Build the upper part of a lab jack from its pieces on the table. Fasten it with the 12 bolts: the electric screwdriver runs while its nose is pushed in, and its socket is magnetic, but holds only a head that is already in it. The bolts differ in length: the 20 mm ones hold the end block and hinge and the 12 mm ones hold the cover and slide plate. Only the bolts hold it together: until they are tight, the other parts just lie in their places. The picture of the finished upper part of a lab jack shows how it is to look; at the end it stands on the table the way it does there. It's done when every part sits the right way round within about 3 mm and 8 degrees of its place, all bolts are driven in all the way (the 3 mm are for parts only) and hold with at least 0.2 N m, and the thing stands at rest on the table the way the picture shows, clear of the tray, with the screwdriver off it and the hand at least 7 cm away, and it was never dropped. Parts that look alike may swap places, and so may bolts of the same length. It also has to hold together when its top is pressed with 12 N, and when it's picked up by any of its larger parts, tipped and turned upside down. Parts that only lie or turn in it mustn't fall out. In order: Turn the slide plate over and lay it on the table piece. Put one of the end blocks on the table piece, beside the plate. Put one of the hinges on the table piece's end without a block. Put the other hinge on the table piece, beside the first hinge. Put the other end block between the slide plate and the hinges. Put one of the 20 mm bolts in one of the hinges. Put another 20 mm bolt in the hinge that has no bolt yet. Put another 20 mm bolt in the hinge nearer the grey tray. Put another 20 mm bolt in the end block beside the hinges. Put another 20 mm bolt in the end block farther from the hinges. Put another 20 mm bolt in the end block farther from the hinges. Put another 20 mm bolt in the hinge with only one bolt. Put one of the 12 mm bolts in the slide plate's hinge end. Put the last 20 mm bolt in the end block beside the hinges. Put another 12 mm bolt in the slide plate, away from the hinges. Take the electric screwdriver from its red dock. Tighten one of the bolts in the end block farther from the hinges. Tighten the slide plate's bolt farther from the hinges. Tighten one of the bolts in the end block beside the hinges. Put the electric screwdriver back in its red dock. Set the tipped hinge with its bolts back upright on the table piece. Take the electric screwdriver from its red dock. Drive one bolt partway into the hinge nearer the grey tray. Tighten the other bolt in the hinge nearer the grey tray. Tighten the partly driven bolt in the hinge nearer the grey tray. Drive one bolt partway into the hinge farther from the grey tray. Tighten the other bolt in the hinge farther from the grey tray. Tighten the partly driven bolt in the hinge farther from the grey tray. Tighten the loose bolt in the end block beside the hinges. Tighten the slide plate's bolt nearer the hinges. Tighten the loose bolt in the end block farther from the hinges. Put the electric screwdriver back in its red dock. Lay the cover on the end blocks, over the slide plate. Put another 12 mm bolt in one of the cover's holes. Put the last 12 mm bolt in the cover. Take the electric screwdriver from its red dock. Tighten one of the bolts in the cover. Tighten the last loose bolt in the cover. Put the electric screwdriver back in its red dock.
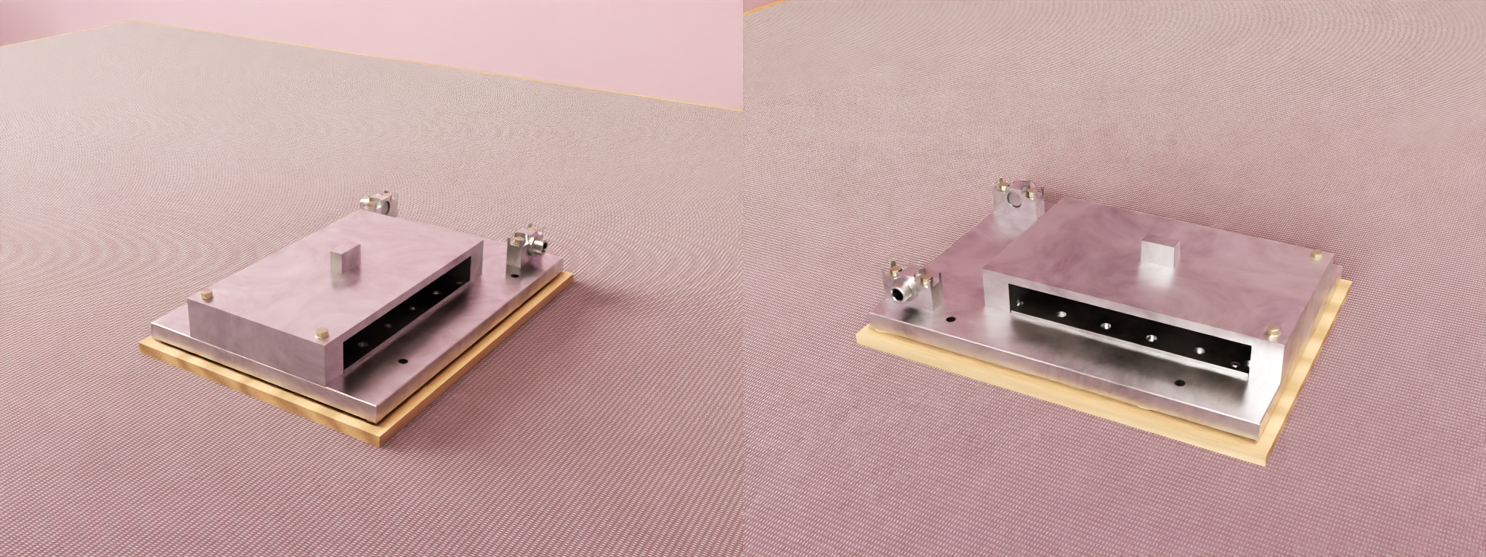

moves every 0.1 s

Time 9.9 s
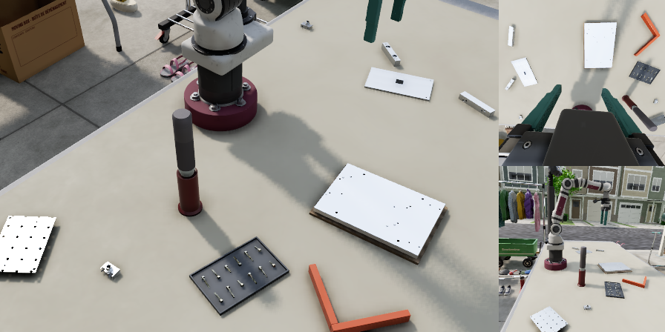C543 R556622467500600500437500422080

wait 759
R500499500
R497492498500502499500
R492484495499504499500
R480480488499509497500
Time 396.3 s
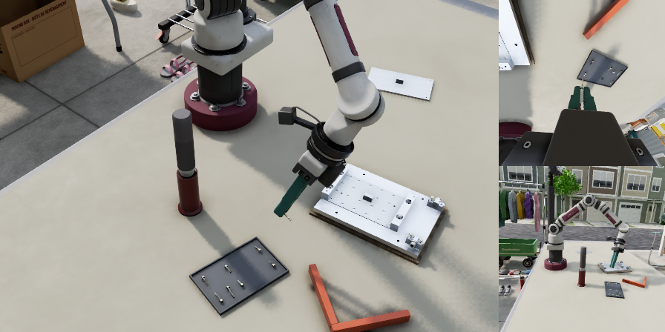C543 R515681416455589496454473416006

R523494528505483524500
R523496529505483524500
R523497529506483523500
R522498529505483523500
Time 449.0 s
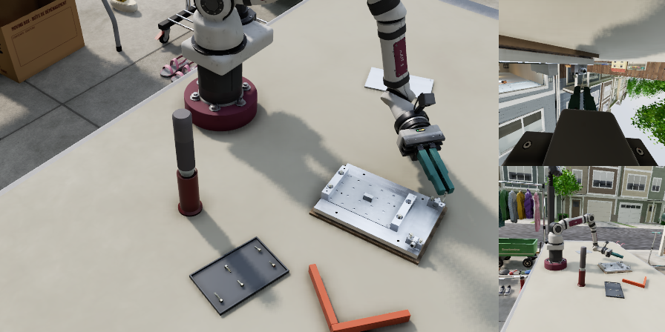C543 R593687433521514403598495521006

hold
hold
hold
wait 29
R500502500
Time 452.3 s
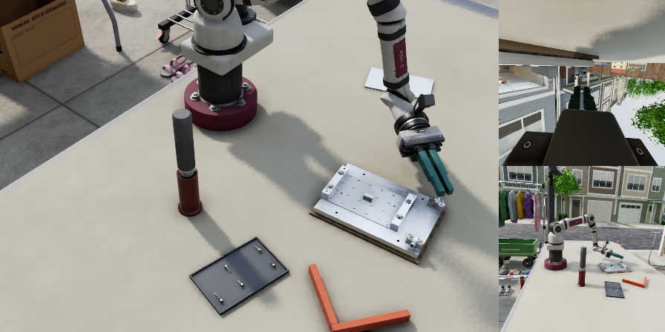C543 R593687433521514403598495521006

R500504501
R500505502
R500504501
R500504500
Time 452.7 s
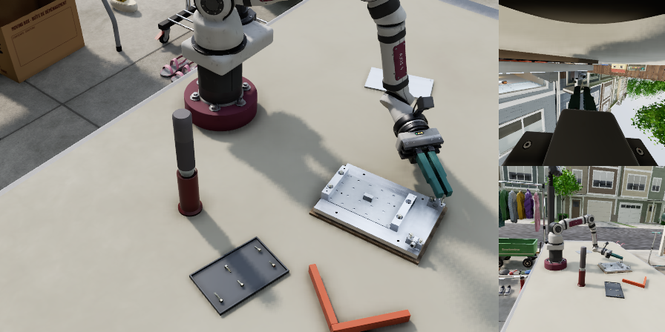C543 R593689434521514403598495520006

R500503500
R500502500
R500502500
R500503500
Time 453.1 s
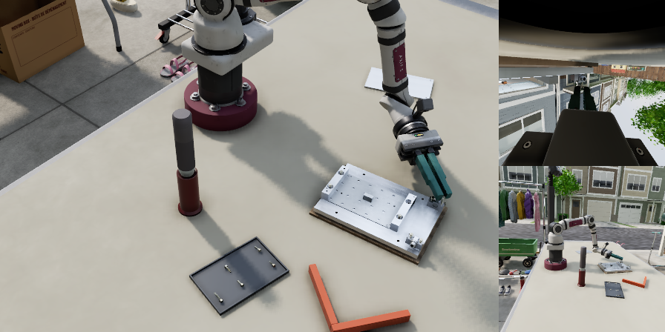C543 R593690434521514403598495520006

R501504500
R501503500
R500502500
hold
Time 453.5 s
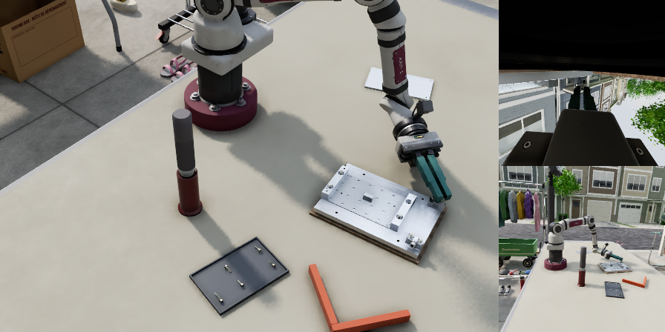C543 R593691434521514403598495521006

hold
hold
hold
hold
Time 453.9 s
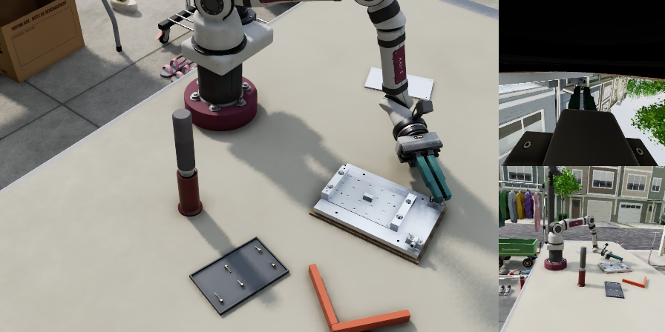C543 R593691434521514403598495521006

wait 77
R500500500500500500514
R500500500500500500506
hold
hold
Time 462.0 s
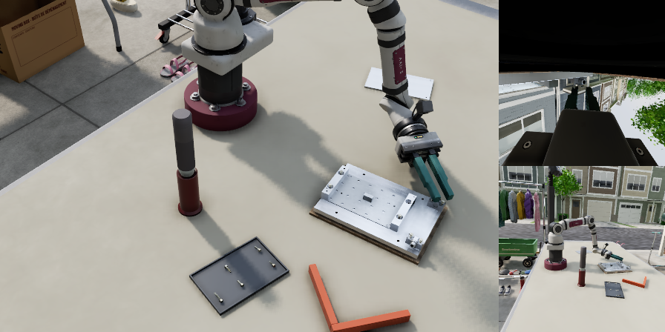C543 R593691434521514403598495521012

hold
R500495500
R500488500
R493484498502505497500
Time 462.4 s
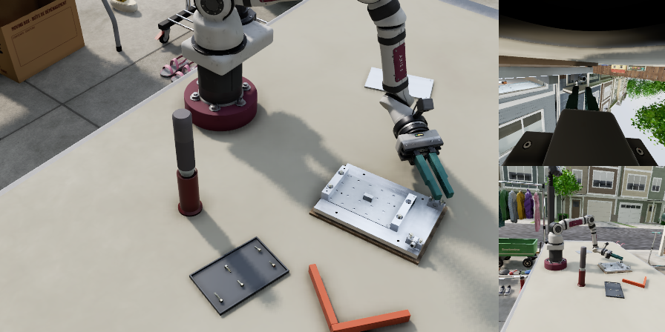C543 R593689434521514403598495521012

R484482493503511493500
R475484488505517489500
R468489486507522486500
R464492485507525485500
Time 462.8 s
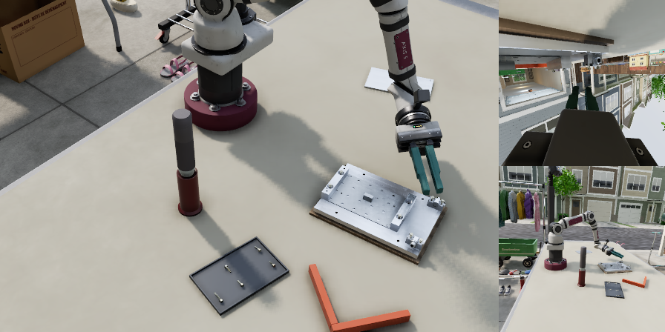C543 R583683429502520402598480498012

R463494485507526484500
R463495484508526484500
R463496483508526484500
R462497483508526484500
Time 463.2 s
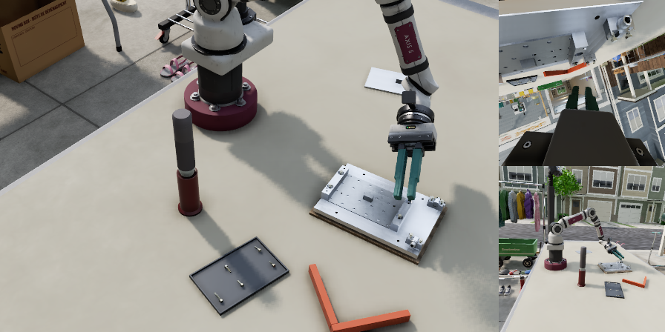C543 R568681423474534410584462461012

R463497484508526484500
R464498485508525485500
R465498484507525485500
R465500484507525485500
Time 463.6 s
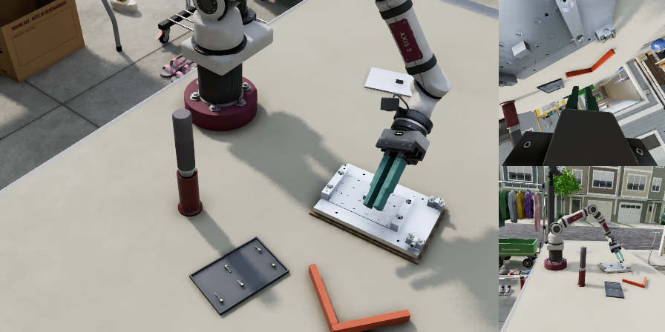C543 R554680417455549425558453434012

R465500484508525484500
R464501484508525484500
R463502484507525485500
R463503484507525485500
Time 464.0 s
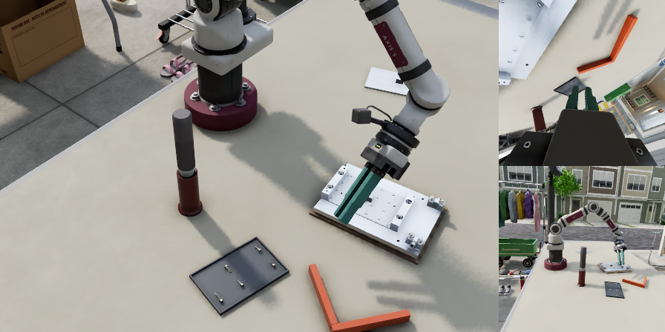C543 R537681409446570454514453413012

R463503484508525485500
R464504484508525485500
R464505484507524485500
R463507484507524484500
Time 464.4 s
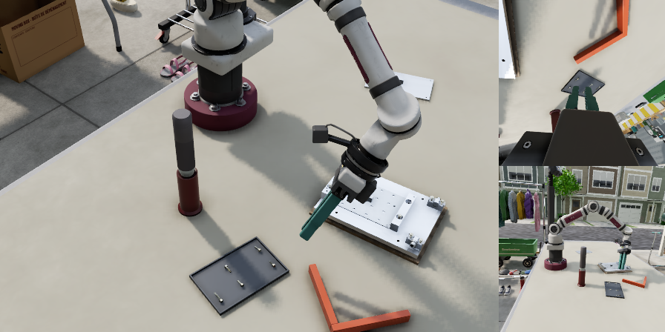C543 R524683403450584479476463410012

R462508484507524484500
R462511483507525485500
R463515482507525485500
R466521483507522486500
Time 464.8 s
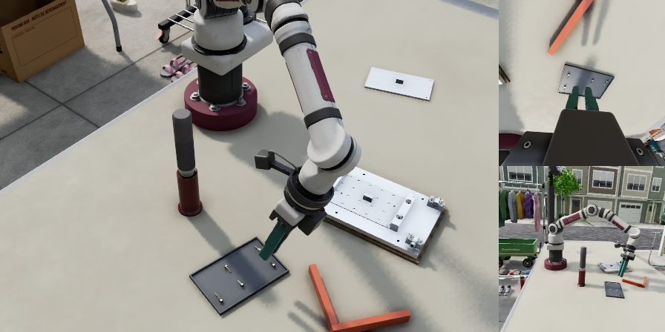C543 R506688396471595507435485425012

R471527485506519488500
R481528491503514492500
R490524496501507496500
R496515499500503498500
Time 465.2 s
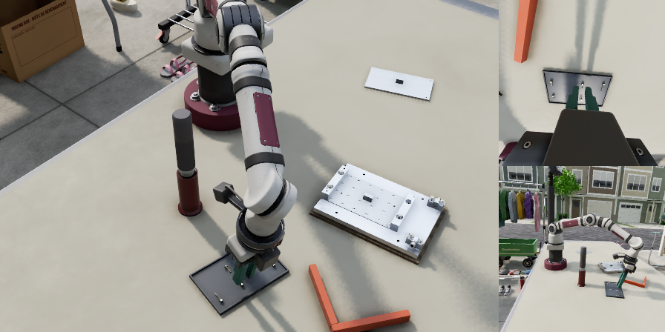C543 R498698392486597518420499440012

hold
hold
hold
hold
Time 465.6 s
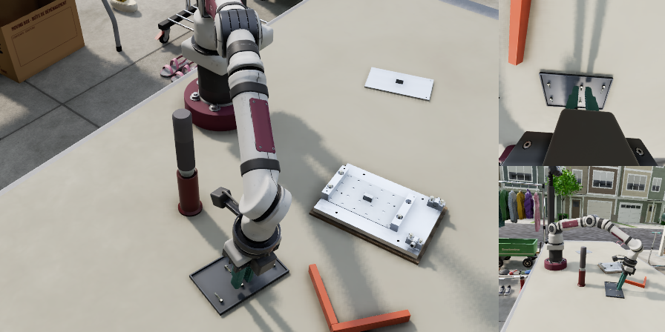C543 R497700392487598518419500441012

hold
hold
hold
hold
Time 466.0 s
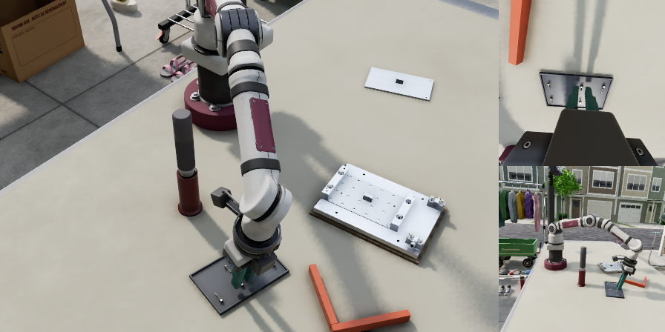C543 R497700392487598518420500441012

hold
hold
hold
hold
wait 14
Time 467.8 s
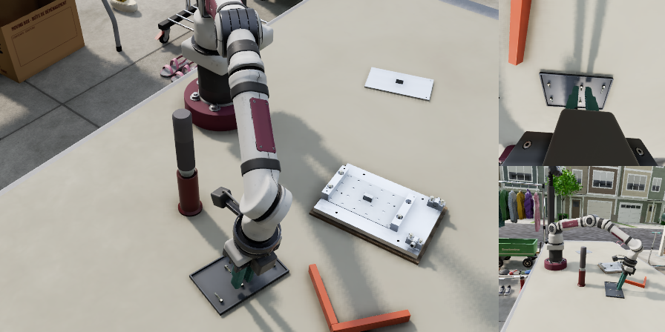C543 R497700392487598518420500441012

R500502500
R500505501500499500500
R500507502
R500507501
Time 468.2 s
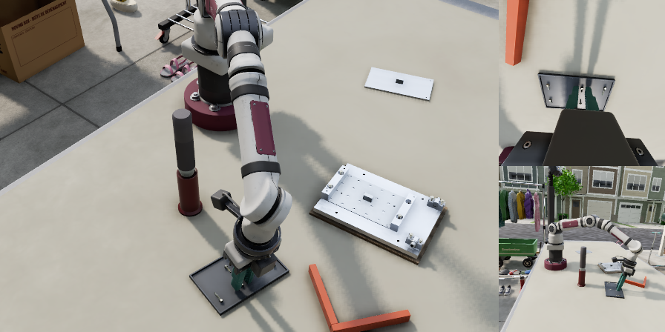C543 R497702392486598518420500440012

R500506500
hold
hold
R500500500500500500488
